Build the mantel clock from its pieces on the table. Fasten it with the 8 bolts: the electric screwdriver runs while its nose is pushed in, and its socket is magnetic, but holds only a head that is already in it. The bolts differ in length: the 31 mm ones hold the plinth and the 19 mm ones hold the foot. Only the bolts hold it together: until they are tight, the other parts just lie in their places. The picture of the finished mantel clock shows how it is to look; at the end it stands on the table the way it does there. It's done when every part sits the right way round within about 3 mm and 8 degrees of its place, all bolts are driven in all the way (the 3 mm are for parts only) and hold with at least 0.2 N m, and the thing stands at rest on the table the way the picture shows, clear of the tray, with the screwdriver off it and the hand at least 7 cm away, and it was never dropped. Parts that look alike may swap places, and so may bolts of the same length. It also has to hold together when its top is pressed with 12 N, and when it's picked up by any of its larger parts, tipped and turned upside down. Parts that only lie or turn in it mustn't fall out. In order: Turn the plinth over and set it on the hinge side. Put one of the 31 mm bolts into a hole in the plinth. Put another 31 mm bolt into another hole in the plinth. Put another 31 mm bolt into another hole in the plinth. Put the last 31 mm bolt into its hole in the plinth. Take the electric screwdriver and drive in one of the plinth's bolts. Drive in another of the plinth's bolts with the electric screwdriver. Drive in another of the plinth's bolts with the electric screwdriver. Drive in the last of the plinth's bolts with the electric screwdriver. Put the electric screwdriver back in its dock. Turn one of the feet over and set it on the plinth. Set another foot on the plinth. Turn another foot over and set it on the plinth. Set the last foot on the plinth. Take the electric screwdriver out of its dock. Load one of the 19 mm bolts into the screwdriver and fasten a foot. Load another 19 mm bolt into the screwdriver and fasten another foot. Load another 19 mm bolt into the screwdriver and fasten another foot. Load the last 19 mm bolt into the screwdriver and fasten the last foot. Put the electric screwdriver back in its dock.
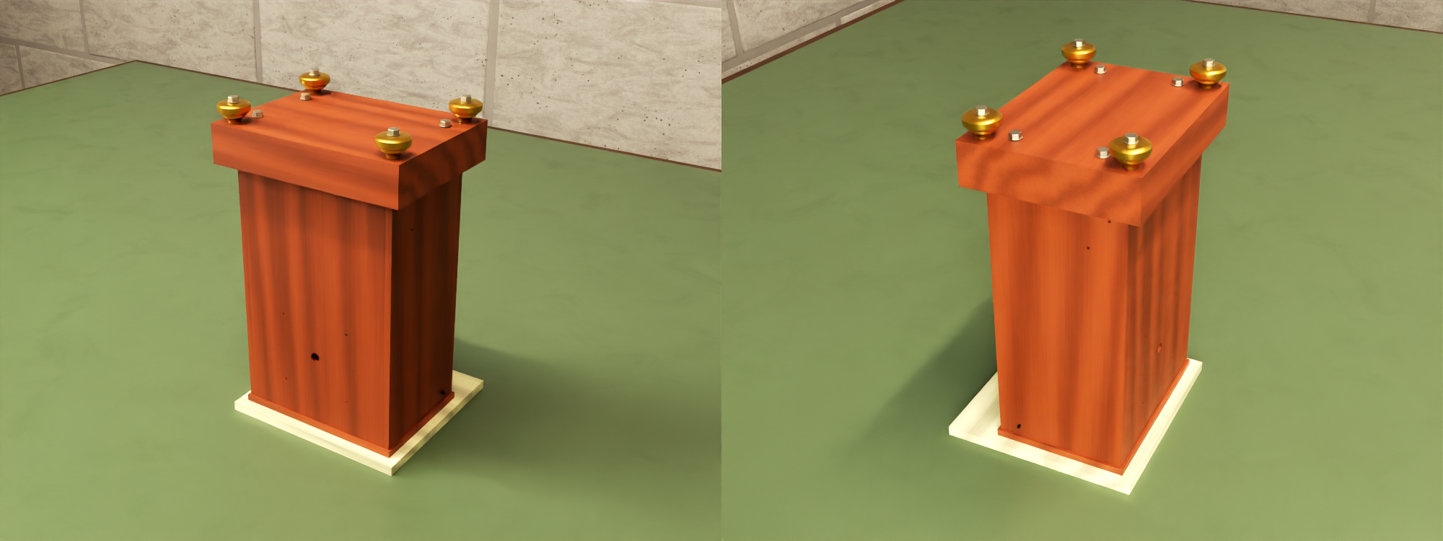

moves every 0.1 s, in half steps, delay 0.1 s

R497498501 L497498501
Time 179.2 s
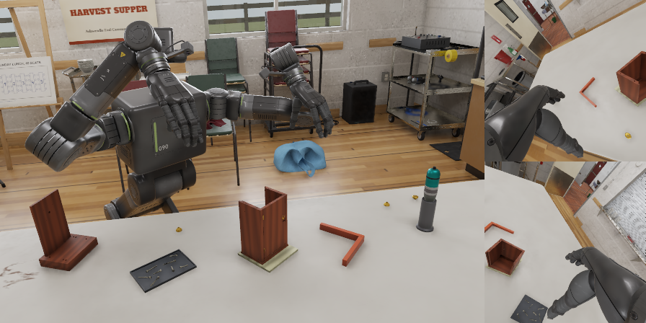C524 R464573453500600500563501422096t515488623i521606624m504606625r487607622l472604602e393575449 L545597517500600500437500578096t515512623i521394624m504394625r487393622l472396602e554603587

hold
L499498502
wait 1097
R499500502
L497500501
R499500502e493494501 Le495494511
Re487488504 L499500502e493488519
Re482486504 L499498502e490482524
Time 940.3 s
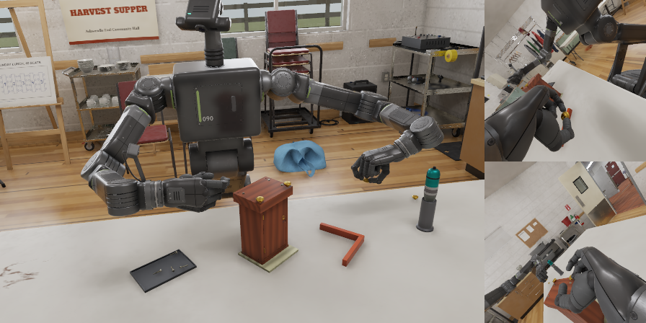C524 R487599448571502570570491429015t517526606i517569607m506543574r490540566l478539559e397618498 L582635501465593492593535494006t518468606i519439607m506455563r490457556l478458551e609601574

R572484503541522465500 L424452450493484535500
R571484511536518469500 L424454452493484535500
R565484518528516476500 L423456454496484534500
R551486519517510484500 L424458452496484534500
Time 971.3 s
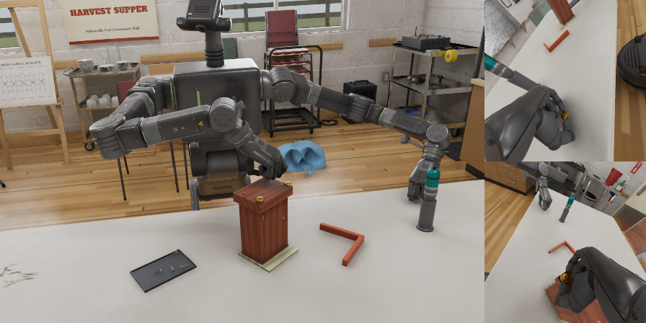C524 R512619483497598520598507479015t517526606i517568608m506543574r490540566l479540559e412585484 L639668528501600500568500574007t518469605i518437606m506456571r490459564l479461556e605606598

Li500501500m500500497l500500498
Lm500500497r500500497l500499498
Lt500498500i500503500m500500497
Lr500499498l500499499
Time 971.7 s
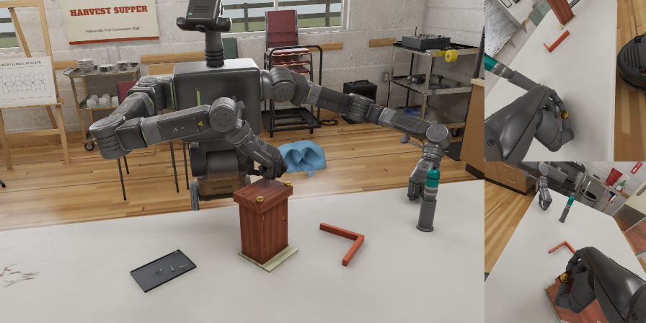C524 R512619483497598520598507479015t517526606i517568608m506543574r490540566l479540559e412585484 L639668528501600500568500574006t518468605i518438606m506456568r490460561l479461554e605606598

Lt500497500
Lt500497499i500503499
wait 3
Lt500496499i500504499r499499499
Li501505499m500499499l500499499
Lm500499498r500499498
Lr500499498l500499499
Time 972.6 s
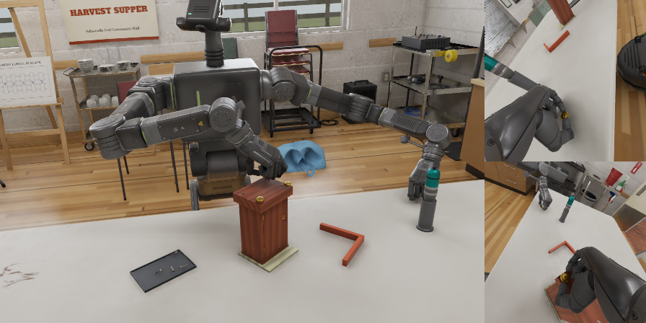C524 R512619483497598520598507479015t517526606i517568608m506543574r490540566l479540559e412585484 L639668528501600500568500574006t518468606i518438607m506456565r490458558l479459553e605606598

Lt501495498l500499499
Lm500500499
Lt500495498
L497498501r500500499
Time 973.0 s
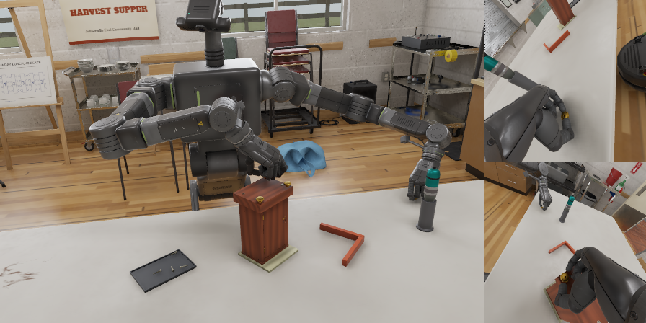C524 R512619483497598520598507479015t517526606i517568608m506543574r490540566l479540559e412585484 L639668528501600500568500574006t518468606i518438607m507455564r490457557l478458551e605606598

L497494501
L497486501
L497480501i501505497
L498482499
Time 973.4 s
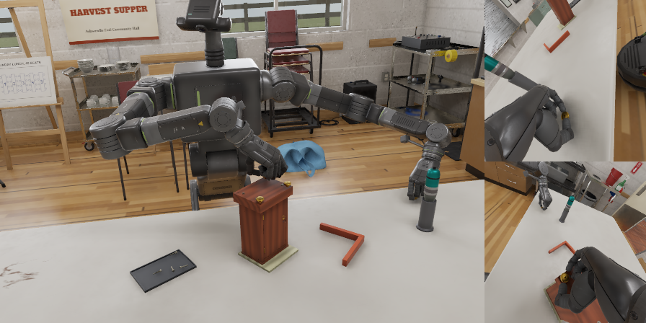C524 R512619483497598520598507479015t517526606i517568608m506543574r490540566l479540559e412585484 L638667528501600500568499574006t517468606i518438608m507455563r490457556l478458551e605606599

L497490501
L497494501
hold
hold
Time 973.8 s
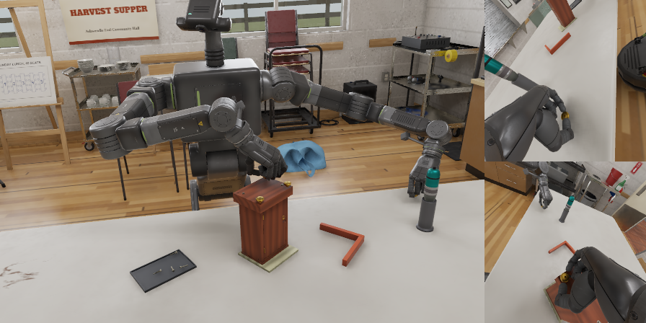C524 R512619483497598520598507479015t517526606i517568608m506543574r490540566l479540559e412585484 L638665528501600500568500574006t517468606i518438608m507455563r490457556l478458551e606605599

hold
hold
hold
hold
Lt501495498
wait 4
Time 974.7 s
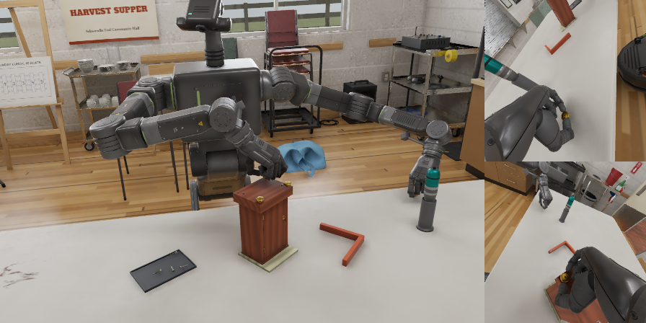C524 R512619483497598520598507479015t517526606i517568608m506543574r490540566l479540559e412585484 L638665528501600500568500574006t518468606i518439607m507455563r490457556l478458551e606605599

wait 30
R497496501 L497494501
R497490501 L498490499
R498480499 L498488499
R500474500 L497488501
R499476502 L497490501
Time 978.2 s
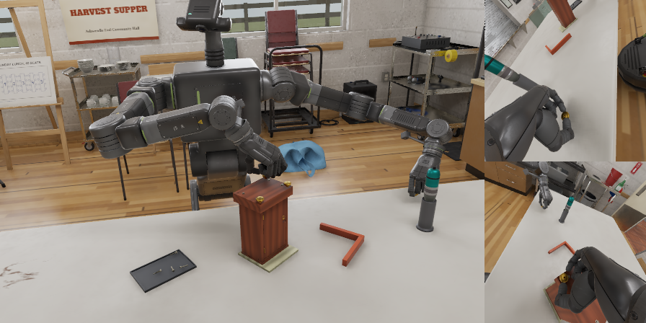C524 R512617483497598520598507479015t517526606i517568608m506543574r490540566l479540559e412584484 L638664528501600500568500574006t518468606i518439607m507455563r490457556l478458551e606605599

R497482501 L497494501
R497490501
hold
hold
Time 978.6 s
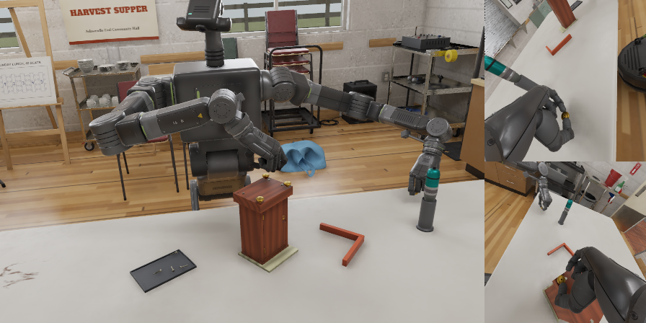C524 R512613483497598520598507479015t517526606i517568608m506543574r490540566l479540559e412582484 L638663528501600500568500574006t518468606i518439607m507455563r490457556l478458551e606605599

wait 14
R498496499
R498490499500498500500
R496480498498496499500
R492464494499490497500
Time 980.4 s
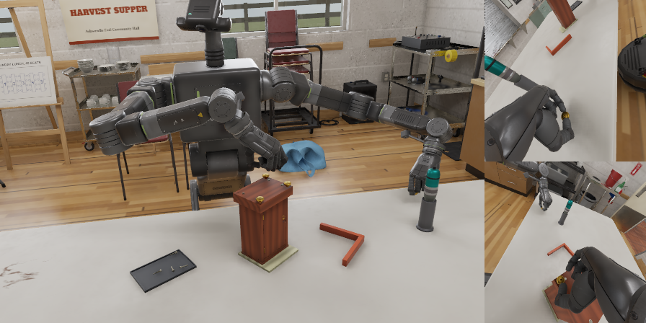C524 R512612483497598520598507480015t517526606i517568608m506543574r490540566l479540559e413581484 L638663528501600500568500574006t518468606i518439607m507455563r490457556l478458551e606605599

R485450490497482496500
R469448486496474495500
R449458481495468493500
R428486474494460490500e458510508
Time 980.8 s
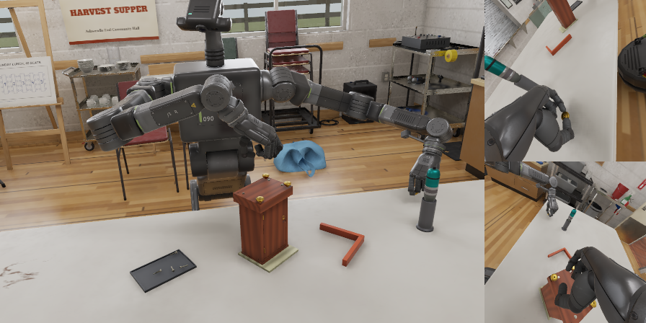C524 R506602480497599516600503498015t517526606i517568608m506543574r490540566l479540559e410579484 L638663528501600500568500574006t518468606i518439607m507455563r490457556l478458551e606605599

R414514467492452489500i500499500
R413536464490446488500t500503499i500497499r500500499
R415552463489444490500t500506498i501494498m500500497r500500497l500500498
R423558461489446490500t501510497i502491496
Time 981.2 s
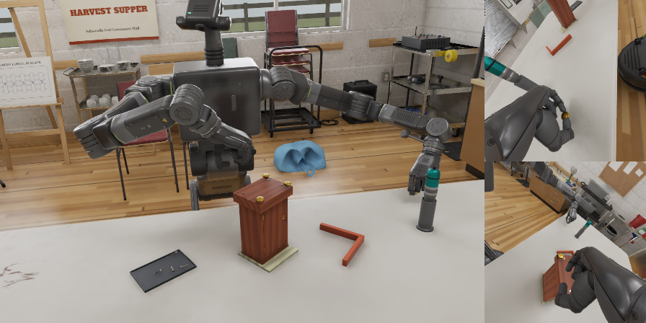C524 R490607473501599510595496531013t517527606i517566607m506543574r490540566l479540559e401584486 L638663528501600500568500574006t518468606i518439607m507455563r490457556l478458551e606604599

R427562458491452491500i501492497m500500497r500500497l500500497
R430566457495462493500t501510497i501491497m500500497r500500497
R432568456496474495500t500505499i500496499m500500497r500500497l501500498
R436570454496486498500t500505499i500496500m500500497r500500497l501501498e483520507
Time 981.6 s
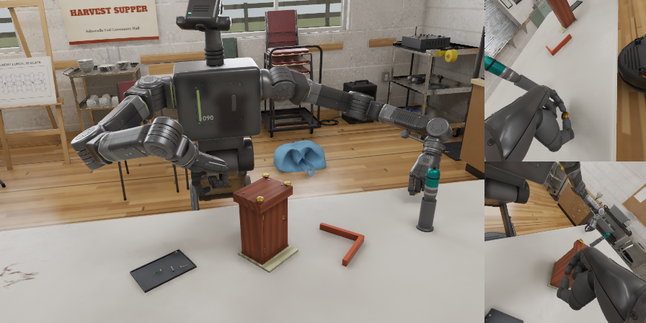C524 R474621464505600506580493559000t518538603i519556604m507543569r490540562l479540556e397593489 L638663528501600500568500574006t518468606i518439607m507455563r490457556l478458551e606604599

R440572454t499493504i499506504m500500506r500500505l500499504
R440574454l500499505
R441576457i499506503
R445578458l500500501
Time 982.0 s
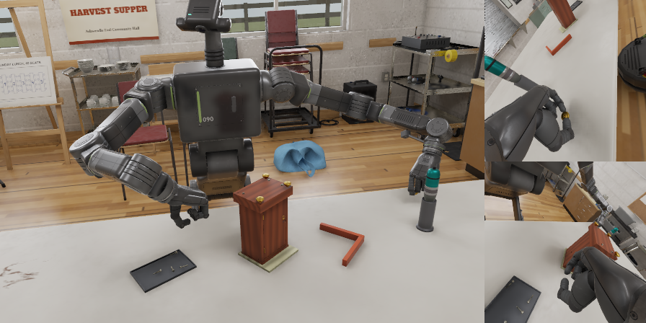C524 R460639452505600505578493562003t517533606i518561607m507543574r490540566l479539560e394599491 L638663528501600500568500574006t518468606i518439607m507455563r490457556l478458551e606605599

R448580462
R457576474
R465570489e504516506
R475554501
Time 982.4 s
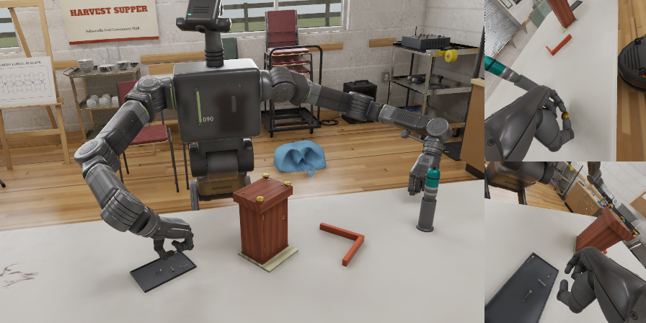C524 R452654447505600505578493562005t517533606i518561608m507543575r490540566l479539560e396603492 L638663528501600500568499574006t518468606i518439607m507455563r490457556l478458551e606605599

R484536510
R490520511
R495510506
hold
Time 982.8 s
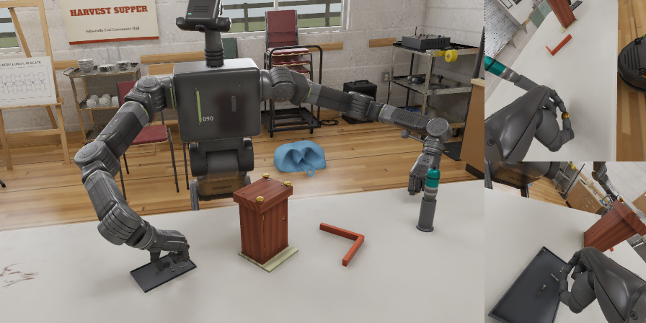C524 R449662448505600505578493562005t517533606i518561608m507543575r490540566l479539560e394606493 L638663528501600500568500574006t518468606i518439607m507455563r490457556l478458551e606605599

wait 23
Lt500496498
hold
hold
L494496499
L487492495
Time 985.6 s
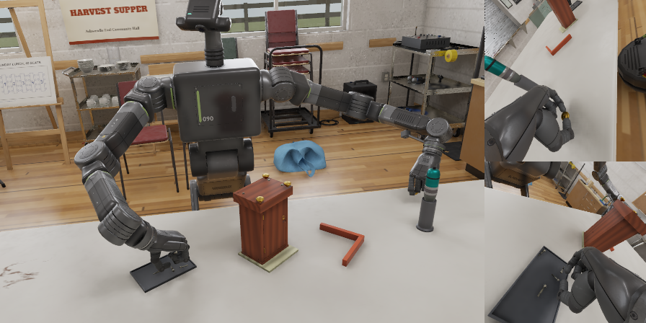C524 R449662448505600505578493562005t517533606i518561608m507543575r490540566l479539560e394606494 L638663528501600500568500574006t518468606i518439607m507455563r490457556l478458551e606605599

L473488486
L456482475
L440474463500502500500
L426468451498504499500e504492502
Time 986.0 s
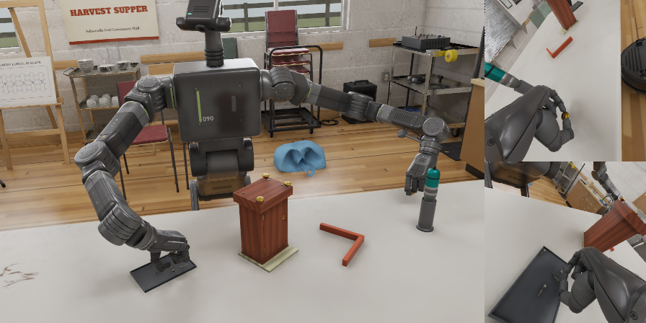C524 R449662448505600505578493562005t517533606i518561608m507543575r490540566l479539560e394606494 L633661525501600500568499574006t518468606i518439607m507455563r490457556l478458551e605605601

L420464441498504499500
L417464438
L419462434499504502500
L422464438499504502500
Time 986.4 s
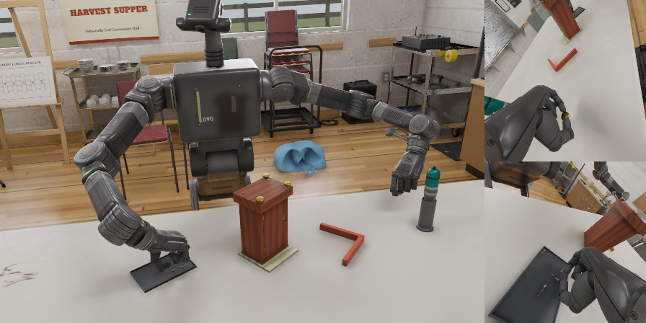C524 R449662448505600505578493562005t517533606i518561608m507543575r490540566l479539560e394606494 L617654513502600500569499572006t518468606i518439607m507455563r490457556l478458551e606603599

L425464439499504502500e520454461
L429464441499504502500
L433466446497504501500
L442470455e506492462
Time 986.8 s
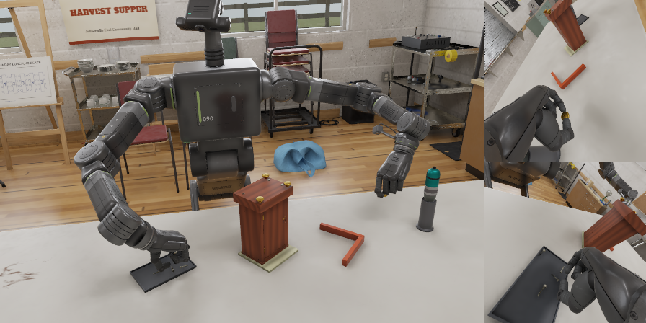C524 R449662448505600505578493562005t517533606i518561608m507543575r490540566l479539560e394606494 L600647499501600500572499569006t518468606i518439607m507455563r490457556l478458551e611593590

L448472460498502499500e495538461
L444472456500504500500
L433466447499504502500
L422460442497504501500
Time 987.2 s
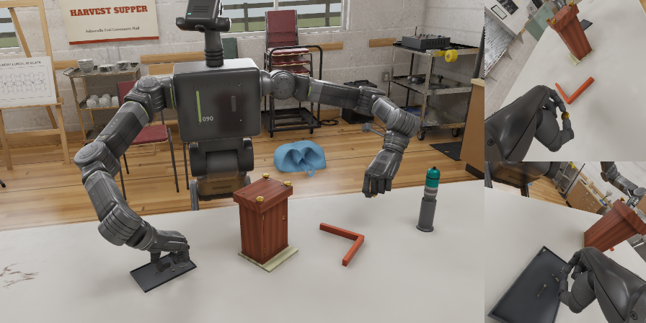C524 R449662448505600505578494562005t517533606i518561608m507543575r490540566l479539560e394606494 L587641489501600500574500568006t518468606i518439607m507455563r490457556l478458551e609601577

L417458442498504499500
L418458445500504500500
L416458448500504500500
L413458451498504499500
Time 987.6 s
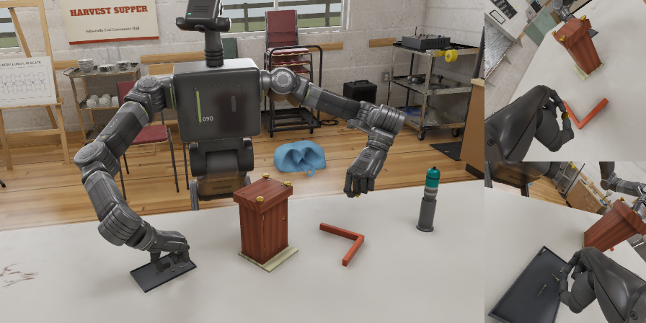C524 R449662448505600505578493562005t517533606i518561608m507543575r490540566l479539560e394606494 L572633477501600499575500566006t518468606i518439607m507455563r490457556l478458551e606607564

L410458452498504499500
L408458455499504502500
L408460460499504502500
L406460463498504499500
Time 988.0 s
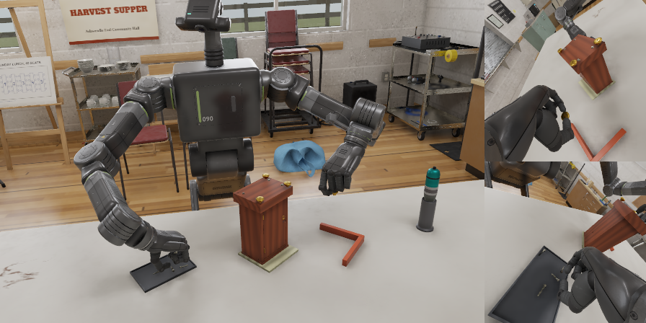C524 R449662448505600505578493562005t517533606i518561608m507543575r490540566l479539560e394606494 L553625467500600499577500563006t518468606i518439607m507455563r490457556l478458551e598610545

L405460470498504499500
L403460475
L402460481
L401462487500502500500
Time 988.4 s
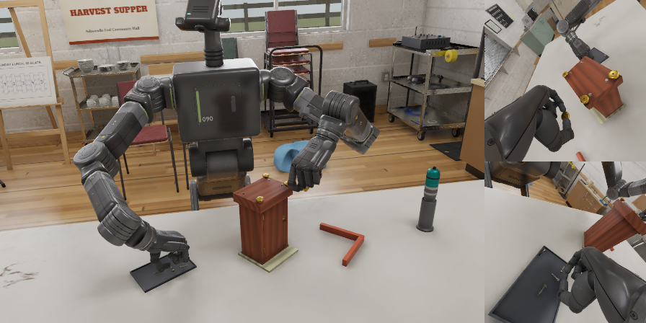C524 R449662448505600505578493562005t517533606i518561608m507543575r490540566l479539560e394606494 L533617459501600499579500561006t518468606i518439607m507455563r490457556l478458551e587608529

L398466497
L398470506
L398476515
L405488523
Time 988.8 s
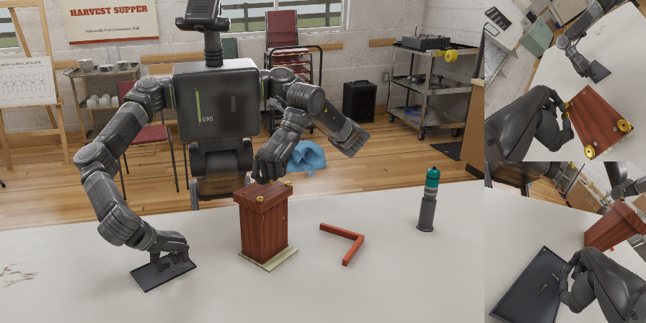C524 R448662448505600505578493562005t517533606i518561608m507543575r490540566l479539560e394606494 L508610458501600499579500561006t518468606i518439607m507455563r490457556l478458551e572605515

L421508527
L444524525
L472534515499500502500
L492532507
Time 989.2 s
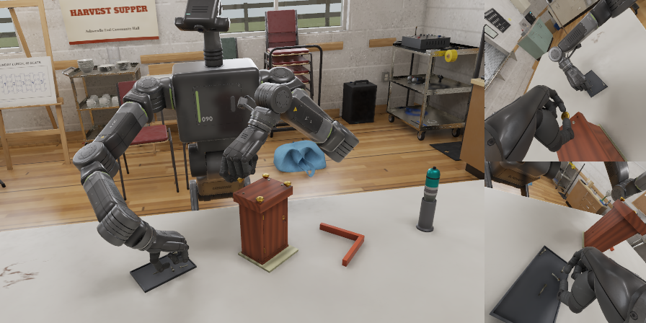C524 R448662448505600505578493562005t517533606i518561608m507543575r490540566l479539560e394606494 L493612463501600499580500561006t518468606i518439607m507455563r490457556l478458551e566608513

L501522503
L503510504
hold
L502498501
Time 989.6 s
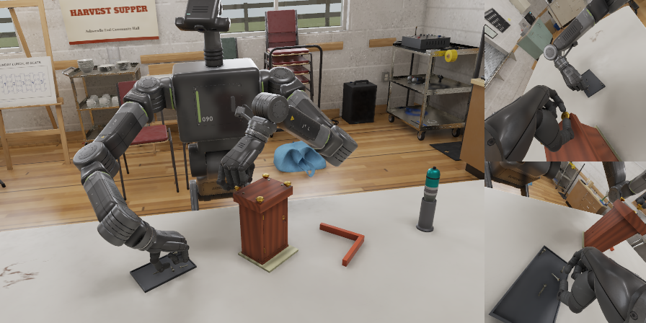C524 R448662448505600505578493562005t517533606i518561608m507543575r490540566l479539560e394606494 L492617463500600499579500561006t518468606i518439607m507455563r490457556l478458551e567610514

hold
hold
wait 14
L501498503502500501500
L501500503504500502500
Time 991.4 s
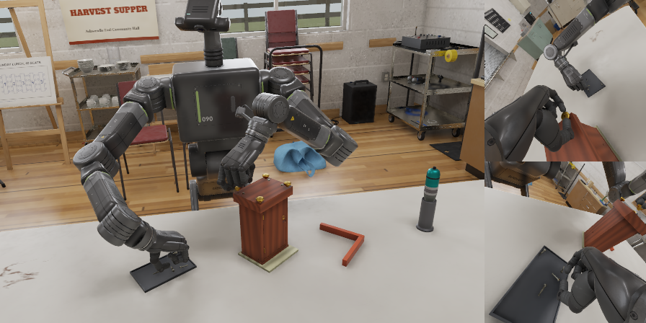C524 R448662448505600505578493562005t517533606i518561608m507543575r490540566l479539560e394606494 L493617463500600499579501561006t518468606i518439607m507455563r490457556l478458551e567610514

L501502503506500505500
L502504501508500506500
L504504502510500507500
L503504504508500506500
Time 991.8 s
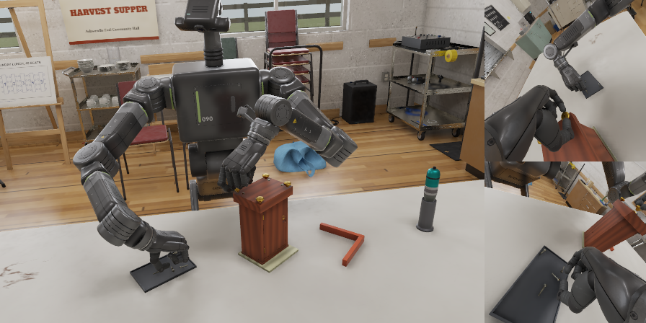C524 R448662448505600505578493562005t517533606i518561608m507543575r490540566l479539560e394606494 L493618463496600505579500561006t518468606i518439607m507455563r490457556l478458551e566611515

L501504503505500503500
L502502501
hold
L501498503
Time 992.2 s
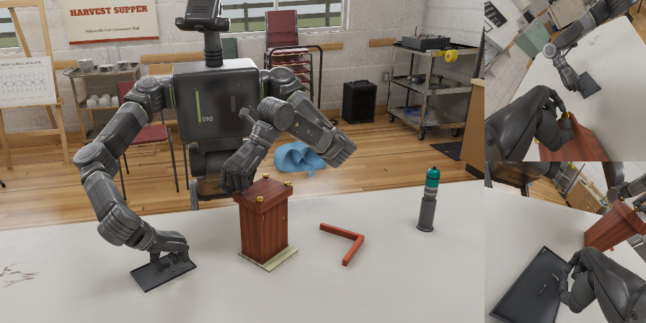C524 R448662448505600505578493562005t517533606i518561608m507543575r490540566l479539560e394606494 L493619463495600508579500561006t518468606i518439607m507455563r490457556l478458551e566612515

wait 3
Lt500497499i500503499
Lt500499500i500501500
Lt500501500i500499500
Lt500502500i500498500
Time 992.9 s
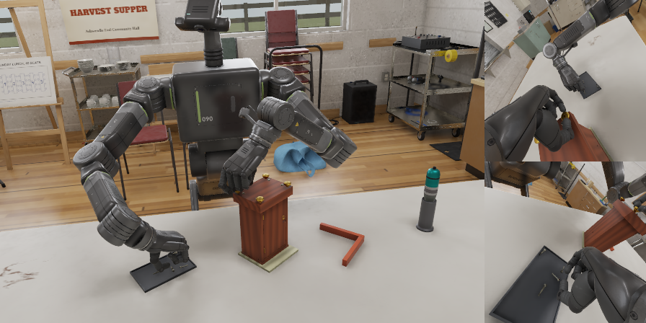C524 R448662448505600505578493562005t517533606i518561608m507543575r490540566l479539560e394606494 L493619463495600508579500561006t518468606i518439608m507455563r490457556l478458551e566612515

Lt500503500i500497500
Lm500501504r500502502l500501501
Lt499503500i499497500m500500506r500501504l501502505
Lt499504500i499496500m500500506l500501503
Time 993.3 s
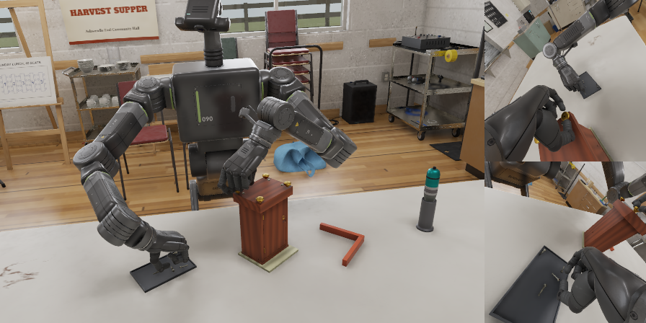C524 R448662448505600505578493562005t517533606i518561608m507543575r490540566l479539560e394606494 L493619463495600508579500561010t518471606i518435608m507456566r490459558l478459553e566612515

Lm500500506r500501506l500502505
Lm500501505l500501504
Lr500501505
Lm500500502r500500502
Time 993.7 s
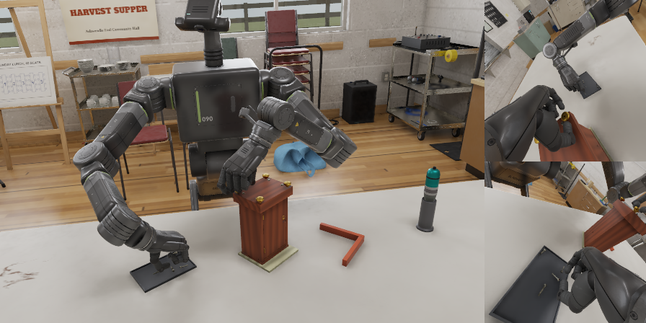C524 R448662448505600505578493562005t517533606i518561608m507543575r490540566l479539560e394606494 L493619463495600508579500561015t517474606i517432608m507457573r490460564l478461558e566612515

Lr500500502l501500501
hold
Ll500500501
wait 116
L501496503
L501490503
L501478503
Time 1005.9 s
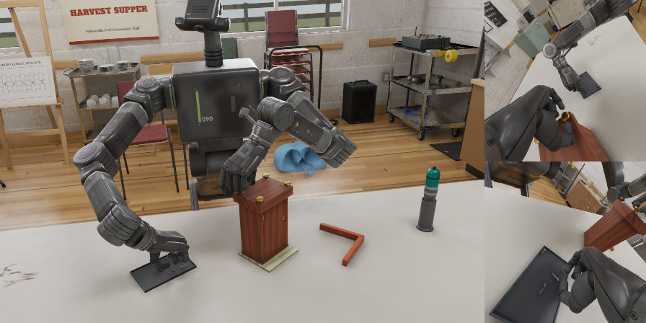C524 R448662448505600505578493562005t517533606i518561608m507543575r490540566l479539560e394606494 L493619463495600508579500561015t517474606i517432608m507456574r490460566l479461560e566612515

L504462502
L518450505499498502500
L545450509497496501500
L571458514498496499500
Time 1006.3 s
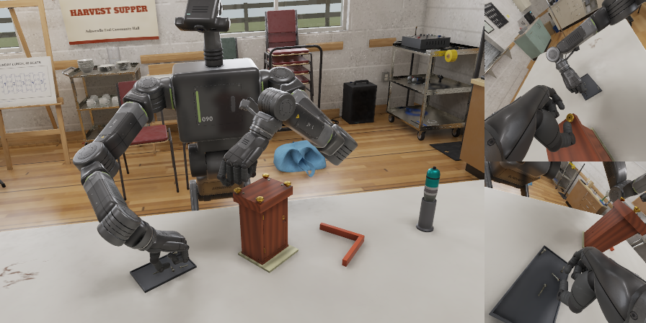C524 R448662448505600505578493562005t517533606i518561608m507543575r490540566l479539560e394606494 L494612464494600507579500561015t517474606i517432608m507456574r490460566l479461560e567608513

L590464517496496498500
L598468519496494498500
L603474519496492498500
L603478519496492498500
